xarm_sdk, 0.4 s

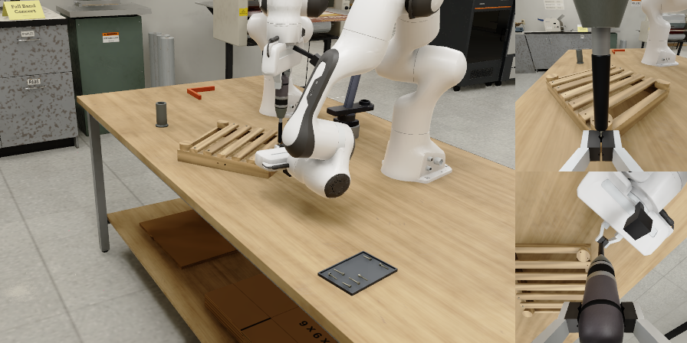R 459 262 302, 0 1 -100, 82 57 0, 35. L 460 272 119, -9 -100 0, -100 9 0, 2. Camera 1286 1488 658, -49 -79 -38, -86 52 3
right.set_servo_cartesian([459.2, 262.1, 302.3, 179.8, -0.7, 125.1])
right.set_gripper_position(368)
left.set_servo_cartesian([460.2, 272.2, 118.8, -136.1, -89.8, -139.0])
left.set_gripper_position(17)

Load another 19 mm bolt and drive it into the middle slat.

right.set_servo_cartesian([459.2, 262.4, 292.9, 179.9, -0.6, 125.1])
right.set_gripper_position(0)
left.set_servo_cartesian([460.2, 272.1, 120.0, -101.2, -89.8, -173.9])
left.set_gripper_position(0)
